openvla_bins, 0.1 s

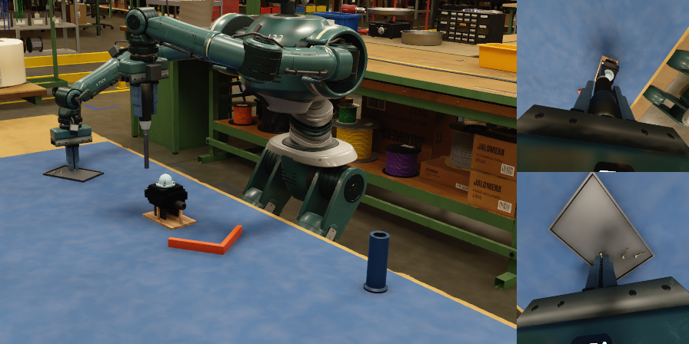R -555 -16 2043, -2 96 30, -82 16 -55, 3. L -269 -147 1617, -2 95 30, 66 -21 72, 34. Base. Camera 1377, 2 -95 -30

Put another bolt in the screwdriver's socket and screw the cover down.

128 129 127 128 128 128 15 128 128 128 128 128 128 0 128 128 128
